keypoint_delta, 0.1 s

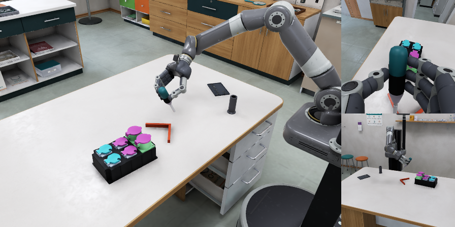R -14 662 1102, -46 54 -70, -84 -1 54, 29, tips 0 -29 176, 30 24 177, 0 24 178, -30 24 178. Base. Camera 915, 1 57 82, 100 -1 0

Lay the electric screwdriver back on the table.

R507518514525531521545532497t500523492i500486495m500486495r500485495
